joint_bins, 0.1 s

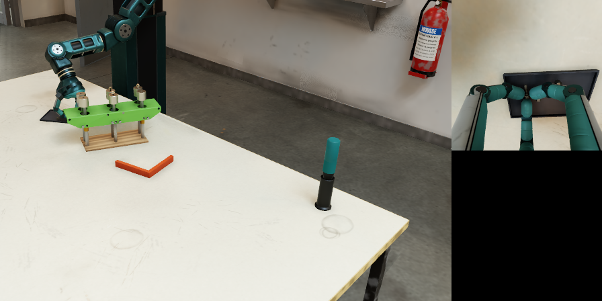R joints 101 36 49 39 -94 77, 60 -478 766, 0 0 -100, -100 -3 0, 12, tips 0 -13 136, 12 7 136, -13 7 136. Torso joints 675. Base. Camera 1596 -1465 1572, -56 69 -46, 76 65 5

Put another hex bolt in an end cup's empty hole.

128 128 128 128 128 128 6 128 129 128 127 128 128 128 128 128 128 128 128 128
